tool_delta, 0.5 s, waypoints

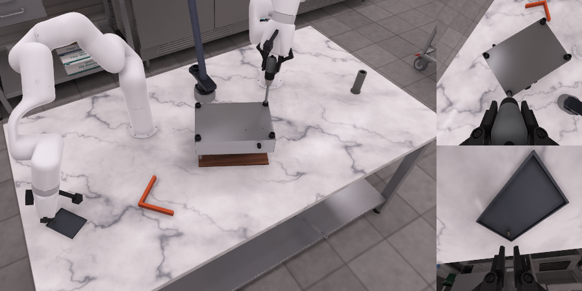R -569 990 569, -33 94 -10, 30 0 -96, 13. L 187 706 1001, -17 94 -30, -87 -1 49, 36. Camera 1049, 0 75 66, 100 0 0

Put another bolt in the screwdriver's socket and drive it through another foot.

R500500500 L497500507499499500464
